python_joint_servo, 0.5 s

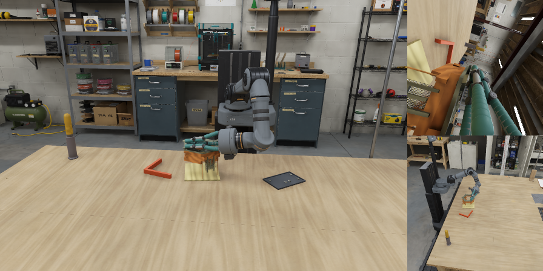R joints 3 -17 60 100 -98 108 -21, 530 -201 151, -17 -97 -17, 83 -24 51, 9. Torso joints 679. Base. Camera 1678 -31 595, -94 -9 -33, -10 100 0
arm.servo_j([0.045, -0.296, 1.052, 1.754, -1.717, 1.885, -0.365])
arm.gripper.move(0.009)
torso.move(0.679)
base.move(0.000, 0.000, 0.000)

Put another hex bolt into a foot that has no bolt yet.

arm.servo_j([0.045, -0.296, 1.049, 1.755, -1.717, 1.886, -0.366])
arm.gripper.move(0.024)
